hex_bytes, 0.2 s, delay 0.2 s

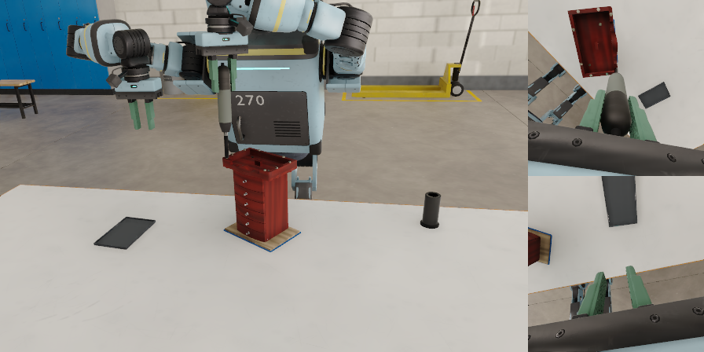R -333 304 1118, 1 100 0, -98 1 19, 29. L -102 191 1013, -3 100 -2, -88 -4 -48, 32. Base. Camera 575, -1 38 92, 100 4 0

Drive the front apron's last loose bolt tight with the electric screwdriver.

800800800800800800BBA800800800800800800CD4800800800
